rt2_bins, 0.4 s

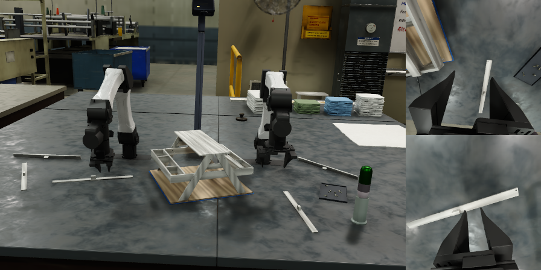R 335 -335 41, -9 0 -100, -16 99 1, 30. L 398 295 111, -1 1 -100, 1 100 1, 75. Camera 1751 82 589, -96 -3 -27, -4 100 3

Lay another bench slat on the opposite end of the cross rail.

0 129 104 133 141 56 141 155 128 128 128 128 128 128 0
